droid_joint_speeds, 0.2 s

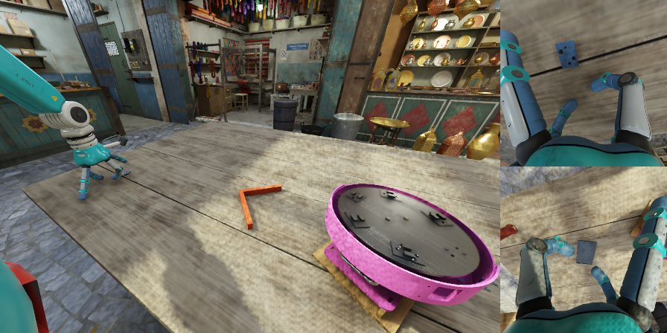R joints 62 80 -46 125 98 -97 22, 366 -323 279, 1 -1 -100, 79 61 0, 38, tips 0 -26 111, 97 0 108, 0 26 112, -96 0 108. L joints 48 95 -108 76 -46 30 -91, 262 702 13, 9 1 -100, 57 -82 4, 30, tips 0 22 110, 96 0 109, 0 -22 110, -96 0 109. Torso joints 467. Base. Head 35 30. Camera 151 51 325, 71 49 -50, 57 -82 0

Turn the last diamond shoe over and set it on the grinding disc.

[0.00, 0.01, 0.00, 0.00, 0.00, 0.00, 0.00, 0.70, 0.000, 0.000, 0.000, 0.000, 0.000, 0.000, 0.000, 0.000, 0.000, 0.000, 0.000, 0.000, -0.01, -0.46, 0.38, -0.78, -0.20, 0.76, -1.46, 0.81, 0.000, -0.005, -0.003, -0.013, 0.000, 0.012, 0.000, 0.000, 0.000, 0.021, 0.000, 0.016, 0.000, 0.000, 0.000, 0.00, 0.00, 0.00]
